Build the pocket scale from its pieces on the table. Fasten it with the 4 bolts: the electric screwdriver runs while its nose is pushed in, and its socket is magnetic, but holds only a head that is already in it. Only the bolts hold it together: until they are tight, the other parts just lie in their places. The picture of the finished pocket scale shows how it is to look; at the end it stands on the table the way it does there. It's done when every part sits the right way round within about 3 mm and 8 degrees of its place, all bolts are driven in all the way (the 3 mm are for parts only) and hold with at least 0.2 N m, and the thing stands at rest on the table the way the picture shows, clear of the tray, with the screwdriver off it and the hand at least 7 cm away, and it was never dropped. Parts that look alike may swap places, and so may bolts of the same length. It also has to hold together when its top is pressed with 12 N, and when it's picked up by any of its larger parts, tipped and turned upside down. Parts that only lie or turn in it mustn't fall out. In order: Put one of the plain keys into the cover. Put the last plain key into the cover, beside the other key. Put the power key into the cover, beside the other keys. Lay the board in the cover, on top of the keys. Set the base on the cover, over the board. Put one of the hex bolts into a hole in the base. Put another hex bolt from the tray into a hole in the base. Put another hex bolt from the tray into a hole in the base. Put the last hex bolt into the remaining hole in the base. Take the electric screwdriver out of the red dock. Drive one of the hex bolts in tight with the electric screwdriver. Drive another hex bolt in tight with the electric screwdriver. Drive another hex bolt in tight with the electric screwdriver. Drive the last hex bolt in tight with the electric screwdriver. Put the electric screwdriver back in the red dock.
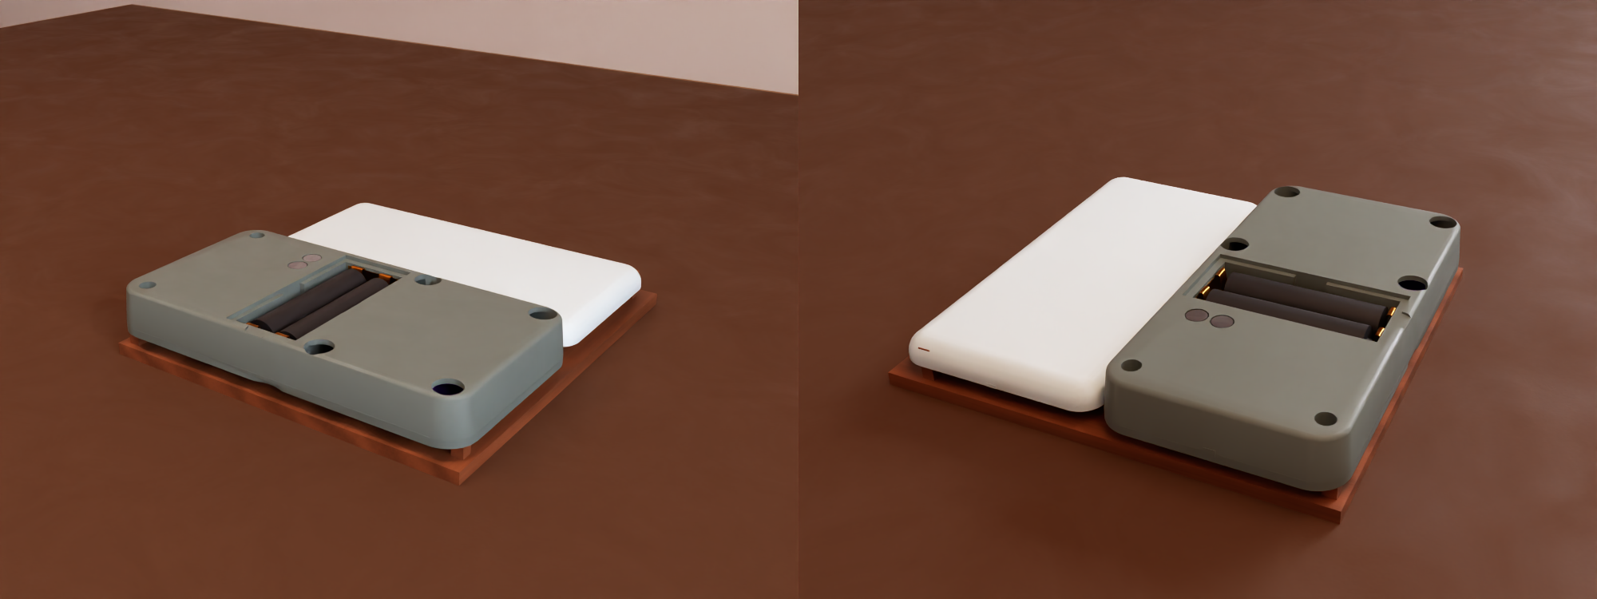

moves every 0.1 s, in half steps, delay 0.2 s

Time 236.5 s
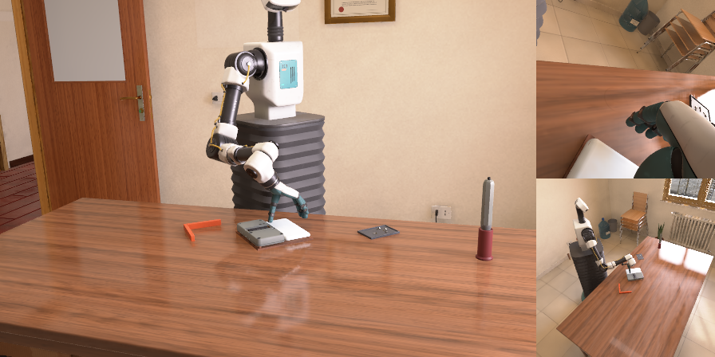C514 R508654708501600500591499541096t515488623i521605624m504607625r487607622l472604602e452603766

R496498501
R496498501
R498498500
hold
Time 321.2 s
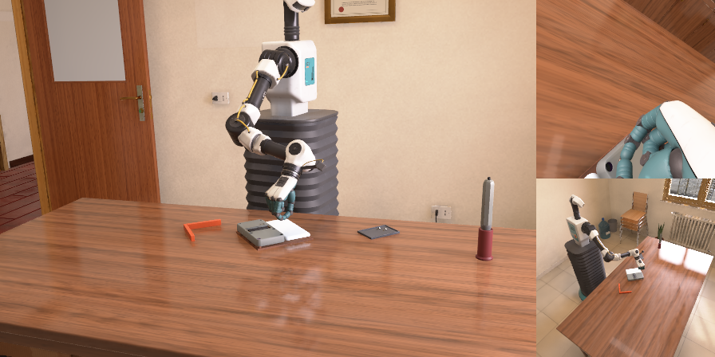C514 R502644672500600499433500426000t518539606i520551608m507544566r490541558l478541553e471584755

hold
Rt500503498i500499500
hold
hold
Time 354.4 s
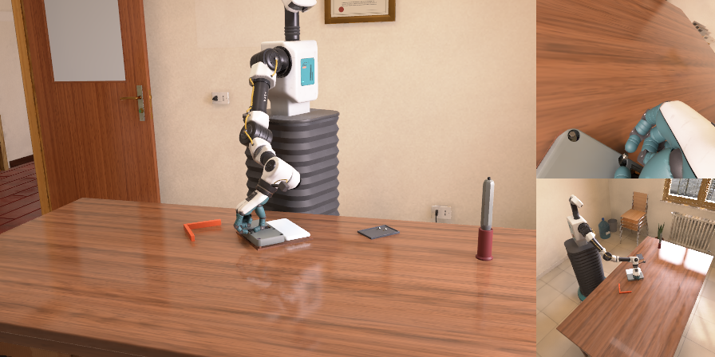C514 R478656676499600500406499466007t518531606i518563607m507544573r490540565l479540558e484593764

Ri500499500
Rt500501500i500499500
Ri500499500
Rm500500503r500500502l501500502
Rm500499504r500499503l501499503
Rr500499503
Rm499500502r500500502
hold
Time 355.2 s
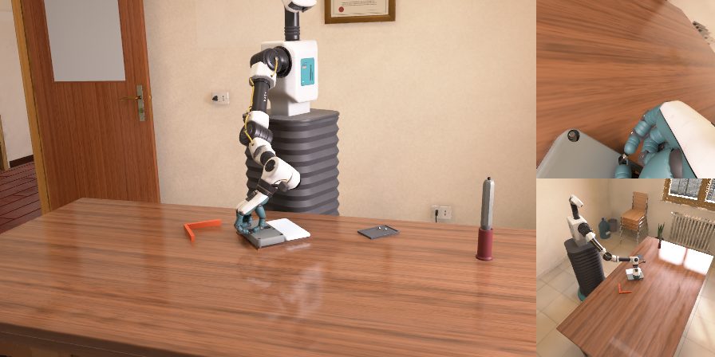C514 R478656676499600500406499466004t518533606i518561607m507543572r490540564l479539558e484593764

Rm500501501
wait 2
Rt500501500i500499500m500500498r500500499l500501499
Rm500500497r500500498l500501498
Rm500500497r500500497
Ri500499500m500500498l500500498
Rt500501500
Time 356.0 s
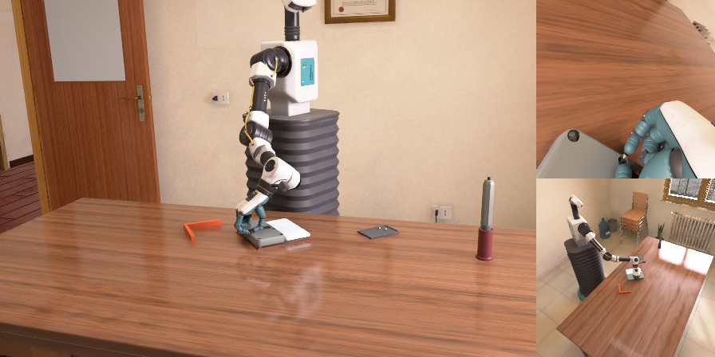C514 R478656676499600500406499466003t518534606i518561607m506543573r490540565l479539558e484593763

Rm500500499r500500499l500500499
hold
Ri500499500
hold
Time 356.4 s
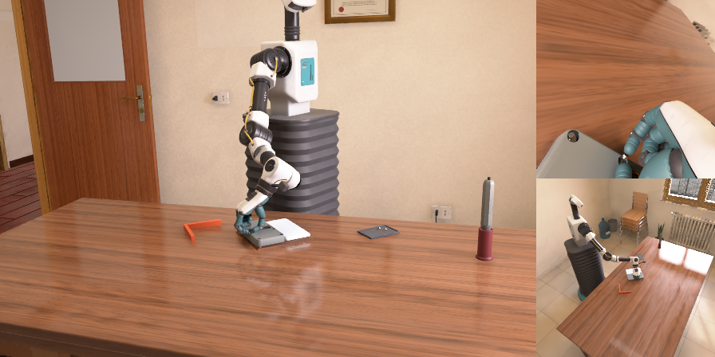C514 R478656676499600500406499466003t518534606i518560607m507544571r490540563l479539557e484593763

hold
hold
hold
hold
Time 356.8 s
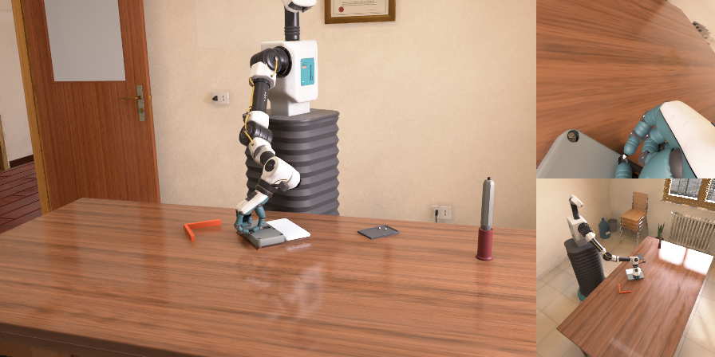C514 R478656676499600500406499466002t518535606i518560607m507544570r490540562l479539556e484593763

hold
hold
hold
hold
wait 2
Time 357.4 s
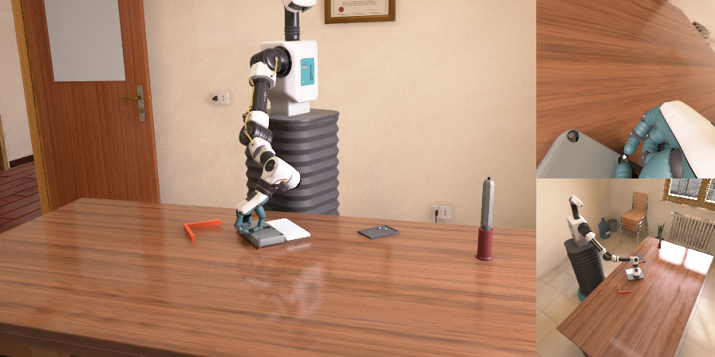C514 R478656676499600500406499466002t518535606i518560607m507544570r490540562l479539556e484593763

hold
hold
hold
hold
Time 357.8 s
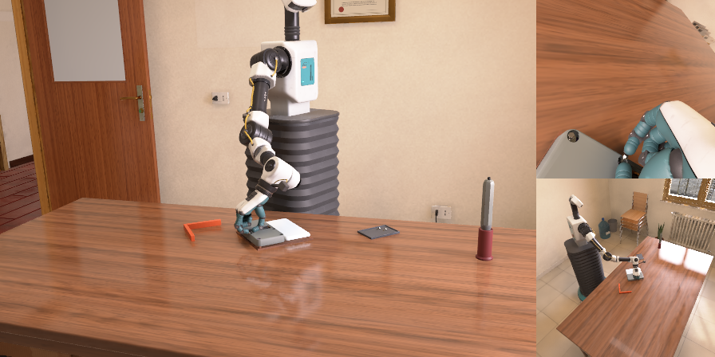C514 R478656676499600500406499466002t518535606i518560607m507544570r490540562l479539556e484593763

hold
hold
hold
hold
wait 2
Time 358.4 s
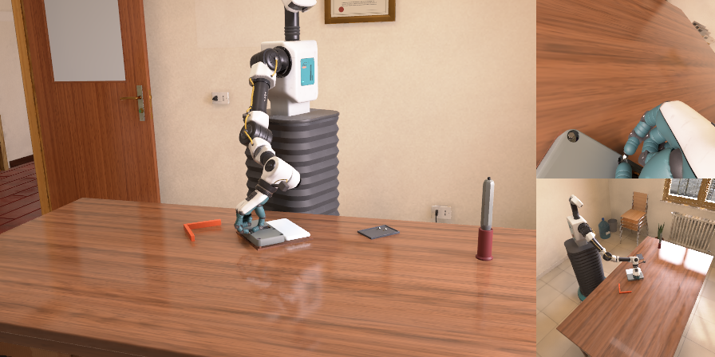C514 R478656676499600500406499466002t518535606i518560607m507544570r490540562l479539556e484593763

hold
hold
hold
hold
hold
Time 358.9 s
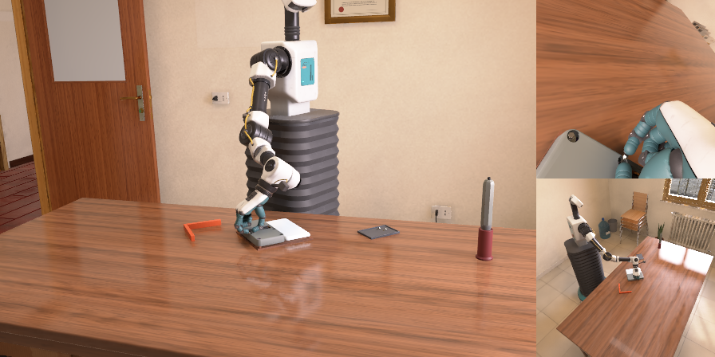C514 R478656676499600500406499466002t518535606i518560607m507544570r490540562l479539556e484593763

hold
hold
hold
hold
hold
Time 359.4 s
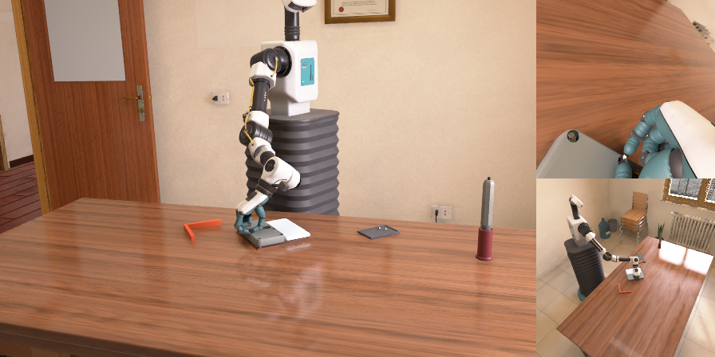C514 R478656676499600500406499466002t518535606i518560607m507544570r490540562l479539556e484593763

hold
hold
hold
hold
Rt500501500
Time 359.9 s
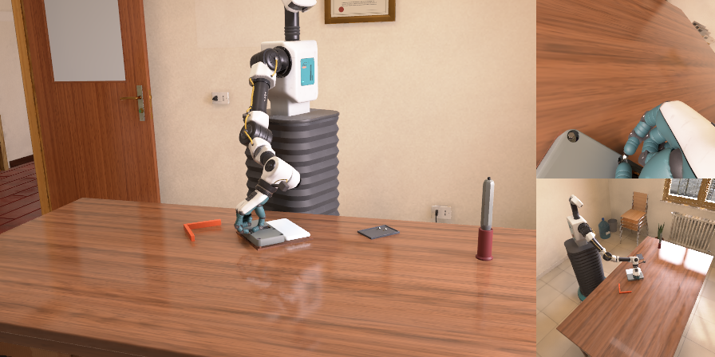C514 R478656676499600500406499466002t518535606i518560607m507544570r490540562l479539556e484593763

hold
hold
Rt500500499
hold
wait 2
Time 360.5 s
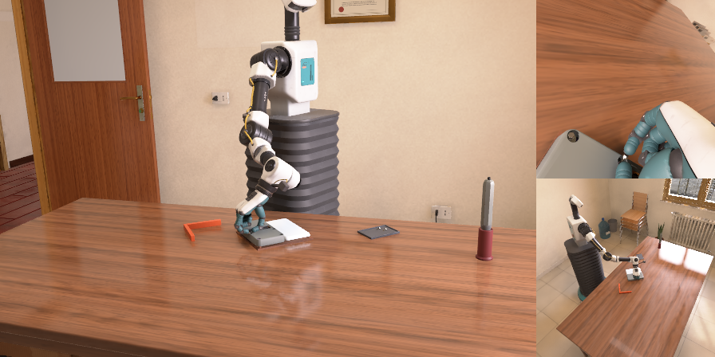C514 R478656676499600500406499466001t518535606i518560607m507544570r490540562l479539556e484593763

hold
hold
hold
hold
hold
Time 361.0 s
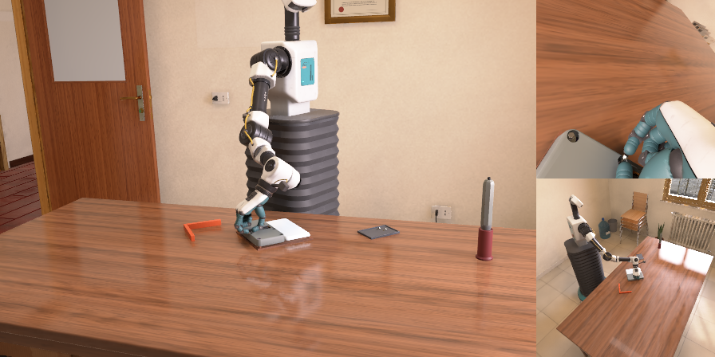C514 R478656676499600500406499466001t518535605i518560607m507544570r490540562l479539556e484593763

Ri500499500
hold
hold
hold
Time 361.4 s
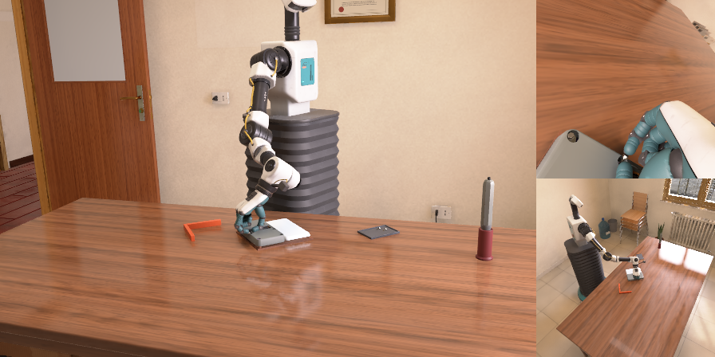C514 R478656676499600500406499466001t518535605i518560607m507544570r490540562l479540556e484593763

hold
hold
hold
hold
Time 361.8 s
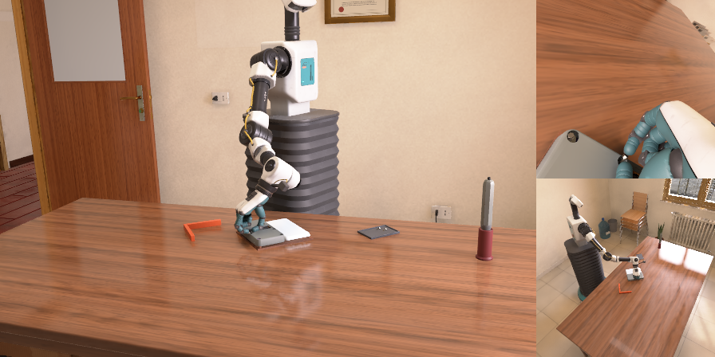C514 R478656676499600500406499466001t518535605i518560607m507544570r490540562l479540556e484593763

hold
hold
hold
hold
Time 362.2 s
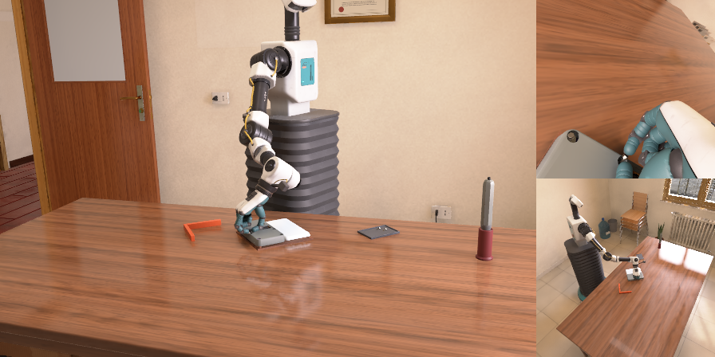C514 R478656676499600500406499466001t518535605i518560607m507544570r490540562l479540556e484593763

hold
Rt500501500
hold
hold
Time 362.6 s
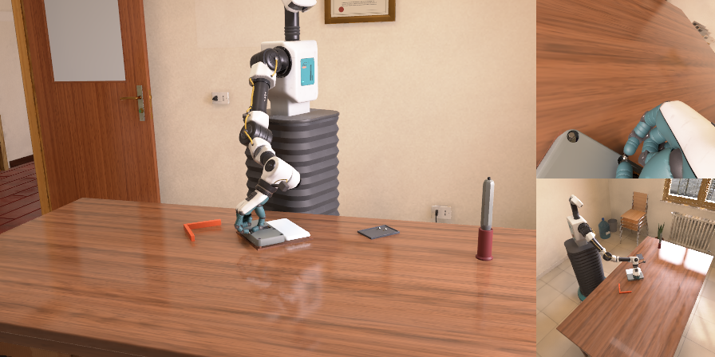C514 R478656676499600500406499466001t518535605i518559607m507544570r490540562l479540556e484593763

Ri500499500
hold
hold
hold
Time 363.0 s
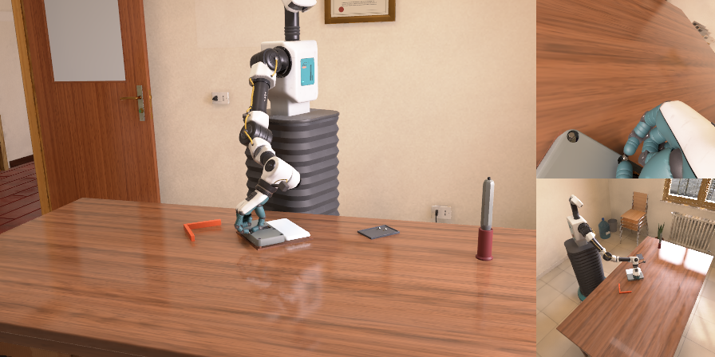C514 R478656676499600500406499466000t518536605i518559607m507544570r490540562l479540556e484593763

hold
hold
hold
hold
hold
